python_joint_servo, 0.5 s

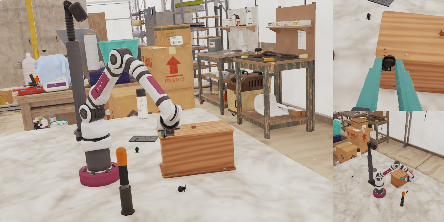R joints 57 39 96 -5 117 -11, 263 -156 201, 11 84 -53, 99 -13 0, 20. Camera -60 -1504 608, 23 95 -22, 96 -25 -8
arm.servo_j([0.992, 0.676, 1.672, -0.086, 2.034, -0.192])
arm.gripper.move(0.020)

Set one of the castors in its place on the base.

arm.servo_j([0.946, 0.631, 1.762, -0.007, 1.958, -0.140])
arm.gripper.move(0.000)
